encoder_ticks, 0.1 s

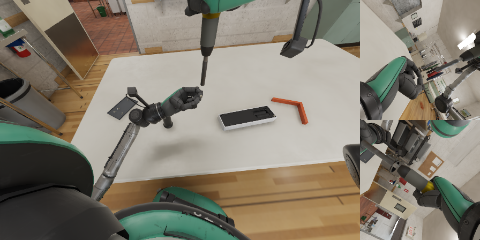R joints 69 19 -35 112 94 -58 -104, 448 118 454, 61 79 -10, -79 61 -7, 0, tips 36 65 102, 20 35 71, 6 34 70, -9 31 65, -22 30 62. L joints -8 14 1 126 104 -48 23, 409 64 235, -8 -96 26, -100 8 0, 0, tips 18 -39 106, 19 -52 107, 6 -44 70, -10 -40 62, -21 -40 57. Torso joints 218. Base. Head 20 46. Camera 141 27 498, 53 24 -81, 34 -94 -5
2836,2259,1649,3321,3115,1390,862,0,36,65,102,20,35,71,6,34,70,-9,31,65,-22,30,62,1961,2207,2058,3480,3228,1505,2313,0,18,-39,106,19,-52,107,6,-44,70,-10,-40,62,-21,-40,57,218,0,0,2048,2275,2571

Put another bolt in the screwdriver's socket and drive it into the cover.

2787,2279,1638,3351,3094,1410,852,0,34,70,99,21,44,57,5,45,57,-10,43,52,-22,39,45,1962,2207,2058,3481,3228,1506,2314,0,18,-39,106,19,-51,107,6,-43,71,-10,-40,63,-21,-40,57,218,0,0,2048,2274,2572
